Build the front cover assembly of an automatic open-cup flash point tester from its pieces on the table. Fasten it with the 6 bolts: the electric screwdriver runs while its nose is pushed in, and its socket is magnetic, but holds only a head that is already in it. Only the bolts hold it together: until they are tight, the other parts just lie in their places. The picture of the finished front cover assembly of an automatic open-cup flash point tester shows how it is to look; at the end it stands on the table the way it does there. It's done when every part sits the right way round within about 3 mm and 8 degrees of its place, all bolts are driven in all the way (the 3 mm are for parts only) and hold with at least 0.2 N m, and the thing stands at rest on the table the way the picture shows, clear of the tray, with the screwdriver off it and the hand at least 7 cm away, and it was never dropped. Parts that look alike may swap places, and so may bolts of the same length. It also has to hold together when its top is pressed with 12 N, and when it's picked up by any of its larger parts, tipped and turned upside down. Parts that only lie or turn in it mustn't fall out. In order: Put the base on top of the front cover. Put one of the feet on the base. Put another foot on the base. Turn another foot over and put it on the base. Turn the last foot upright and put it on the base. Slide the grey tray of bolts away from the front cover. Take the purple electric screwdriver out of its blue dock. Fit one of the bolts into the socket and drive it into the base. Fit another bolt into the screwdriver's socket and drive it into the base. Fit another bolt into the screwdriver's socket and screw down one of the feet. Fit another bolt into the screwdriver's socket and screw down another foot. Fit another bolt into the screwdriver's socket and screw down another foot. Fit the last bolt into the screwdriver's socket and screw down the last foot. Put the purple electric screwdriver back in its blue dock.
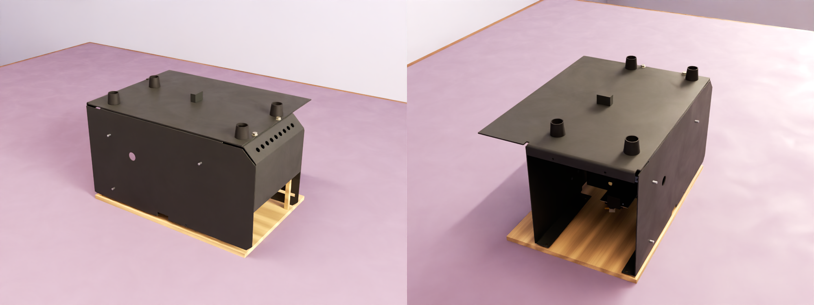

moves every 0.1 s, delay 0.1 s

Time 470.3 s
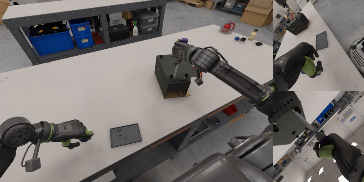C546 R557575397544510589413528540000t535564603i520539567m505537567r491532564l477534564e610578295 L444627301503600502415504448006t518468606i518438608m506457574r490460566l479461560e388604227 E474546

R499499500l500507480
R499499499l501507481
Rl500507480
R500499498l500507481
R499500498l500507480
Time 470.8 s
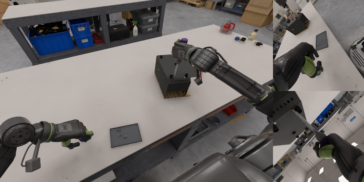C546 R558576398544510589413528540000t535564603i520539567m505537567r491532564l477534564e610578295 L444627301503600502415504448006t518468606i518438608m506457574r490460566l479461560e388604227 E474546

Rl500507481
R500498499l500507480
R500498499m500508489l500507481
Rl500507480
Rl500507481
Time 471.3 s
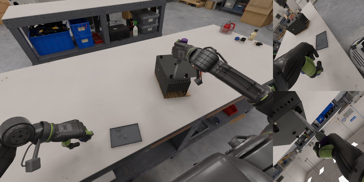C546 R558576398544510589413528540000t535564603i520539567m506537567r491532564l477534564e610578295 L444627301503600502415504448006t518468606i518438608m506457574r490460566l479461560e388604227 E474546

Rr498510487l500507480
Rl500507481
Rl500507480
Rm500509490l501507481
Rl500507480
Rl500507481
Rl500507480
Rl500507481
Rl500507480
Rl500507481
Ri500508491l500507480
R499498496l500507481
R499498495l500507480
R500499496500500500500m499509490l500507481
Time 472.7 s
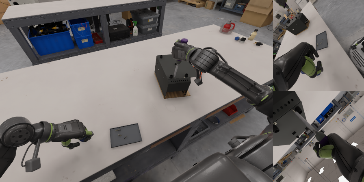C546 R557576397544510589413528540000t534564603i520539567m506537567r491532564l477534564e610578295 L444627301503600502415504448006t518468606i518438608m506457574r490460566l479461560e388604227 E474546

Rl500507480
Rl501507481
Rl500507480
R499499498l501507481
R500500498l500507480
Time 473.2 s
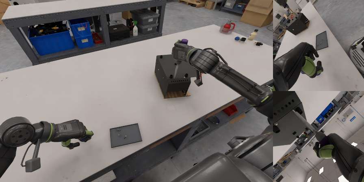C546 R558577397544510589413528540000t534564603i520539567m505537567r491532564l477534564e610579295 L444627301503600502415504448006t518468606i518438608m506457574r490460566l479461560e388604227 E474546

R500499499l500507481
Ri501507491l500507480
R500499499l500507481
Rl500507480
R499499498r499511487l500507481
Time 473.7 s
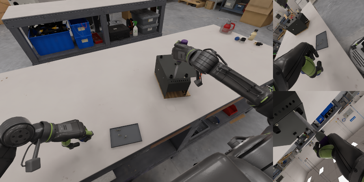C546 R558577397544510589413528540000t534564603i520539567m505537567r491532564l477534564e610579294 L444627301503600502415504448006t518468606i518438608m506457574r490460566l479461560e388604227 E474546

Rl500507480
R499499499l500507481
R499499499l500507480
R500499498l500507481
Rl500507480
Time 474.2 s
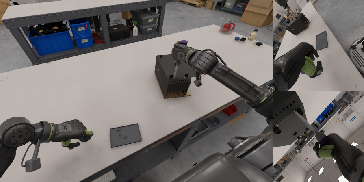C546 R557578397544510589413528540000t534564603i520539567m505537567r491532564l477534564e610579294 L444627301503600502415504448006t518468606i518438608m506457574r490460566l479461560e388604227 E474546

R500499498l500507481
R500499498l500507480
R500499499l501507481
Rl500507480
R499499499l500507481
R499500499l500507480
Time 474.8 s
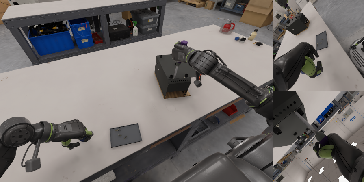C546 R558578397544510589413528540000t534564603i520539567m505537567r491532564l477534564e610580294 L444627301503600502415504448006t518468606i518438608m506457574r490460566l479461560e388604227 E474546

R499499498l500507481
R499498497l500507480
R499499497l500507481
Rl500507480
Rm500509490l501507481
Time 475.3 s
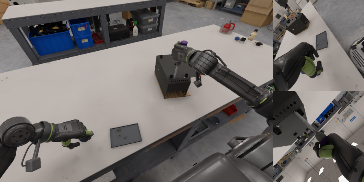C546 R558578397544510589413528540000t534564603i520539567m505537567r491532564l477534564e610580294 L444627301503600502415504448006t518468606i518438608m506457574r490460566l479461560e388604227 E474546

R500499499l500507480
Rl500507481
Rl500507480
Rl500507481
Rl500507480
Rl500507481
Rl500507480
R499498498l501507481e508476501
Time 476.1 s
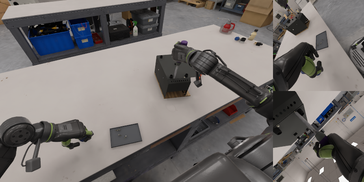C546 R558578397544510589413528540000t534564603i520539567m506537567r491532564l477534564e610580294 L444627301503600502415504448006t518468606i518438608m506457574r490460566l479461560e389604227 E474546

Rl500507480
Rl501507481
Ri501507490l500507480
Rl500507481
R500499499l500507480
R500500499l500507481
R500502500l500507480
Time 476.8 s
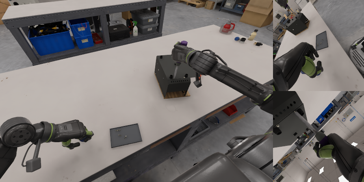C546 R558579397544510589413528540000t534564603i520539566m506537567r491532564l477534564e612574295 L444628301503600502415504448006t518468606i518438608m506457574r490460566l479461560e389604227 E474546

R500503500l500507481
R500503500l500507480
R500503500l500507481
R500503500l500507480
R500503500l500507481
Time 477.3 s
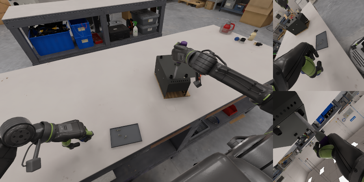C546 R558579398544511589413528540000t535564603i520539566m506537567r491532564l477534564e612574295 L444628301503600502415504448006t518468606i518438608m506457574r490460566l479461560e389604227 E474546

R500503500i500508491r498510487l500507480
R501504500l500507481
Rl500507480
Rl501507481
R500504500l500507480
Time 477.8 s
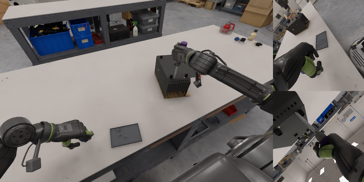C546 R558580398544512589412527540000t534564603i520539567m506537567r491532564l477534564e612574295 L444628301503600502415504448006t518468606i518438608m506457574r490460566l479461560e389604227 E474546

Rl501507481
Rl500507480
Rl501507481
R500504499l500507480
Ri501507491l500507481
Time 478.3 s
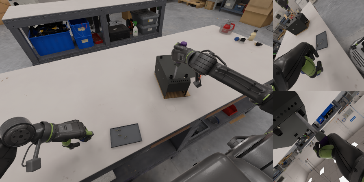C546 R558580398544511589412528540000t534564603i520539567m506537567r491532564l477534564e612574295 L444628301503600502415504448006t518468606i518438608m506457574r490460566l479461560e389604227 E474546

R501504500l500507480
R501504500l500507481
Rl500507480
R500504500l500507481
Rl500507480
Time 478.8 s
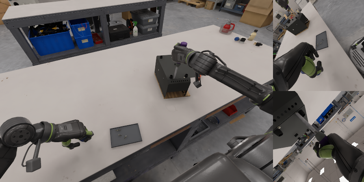C546 R558580398544512589412527540000t534564603i520539567m506537567r491532564l477534564e612575295 L444628301503600502415504448006t518468606i518438608m506457574r490460566l479461560e389604227 E474546

Rl501507481
R500504499l500507480
Rr499511487l501507481
R501505500l500507480
Rl500507481
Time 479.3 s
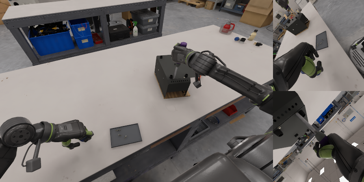C546 R558581398544511589412527540000t534564603i520539567m506537567r491532564l477534564e612575295 L444628301503600502415504448006t518468606i518438608m506457574r490460566l479461560e389604227 E474546

Rl500507480
Rl500507481
Rl500507480
Rl501507481
Rl500507480
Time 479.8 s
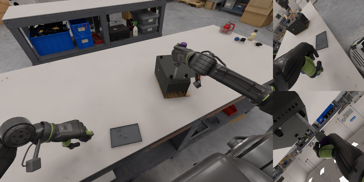C546 R558581398544512589412527540000t534564603i520539567m506537567r491532564l477534564e612575295 L444628301503600502415504448006t518468606i518438608m506457574r490460566l479461560e389604227 E474546

R500504499l500507481
Rl500507480
Rl501507481
R500504500l500507480
Rl500507481
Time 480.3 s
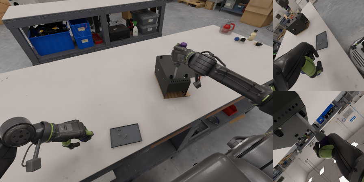C546 R558581398544511589412527540000t534564603i520539567m506537567r491532564l477534564e612575295 L444628301503600502415504448006t518468606i518438608m506457574r490460566l479461560e389604227 E474546

Rl500507480
R501504499l501507481
Rl500507480
R500504500l500507481
Rm499508490l500507480
